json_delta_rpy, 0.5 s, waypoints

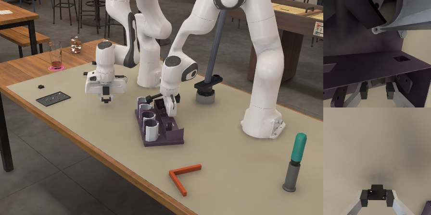R 429 -289 43, 0 0 -100, -79 62 0, 30. L 270 -22 39, -16 -21 -96, -54 -80 26, 31. Camera 1479 1068 888, -65 -61 -46, -70 72 4

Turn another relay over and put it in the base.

{"right": {"position": {"x": -0.1, "y": -0.1, "z": 2.0}, "rotation": {"roll": 0.1, "pitch": -0.5, "yaw": -1.0}, "grip": 0.30}, "left": {"position": {"x": 0.1, "y": -0.2, "z": 1.0}, "rotation": {"roll": 0.0, "pitch": 0.1, "yaw": 0.0}, "grip": 0.35}}
